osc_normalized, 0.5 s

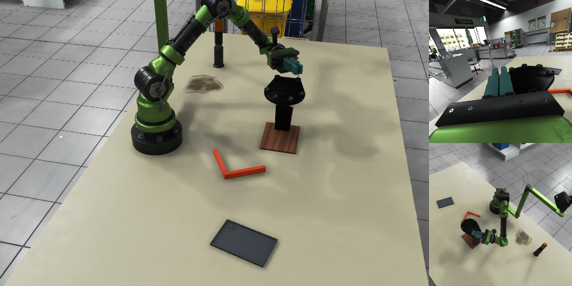R 430 163 233, 54 -83 9, -84 -55 0, 6. Camera 465 -1109 898, -19 77 -61, 97 23 -1

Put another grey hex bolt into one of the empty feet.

[-0.002, 0.000, -0.039, -0.009, 0.003, 0.013, 0.89]
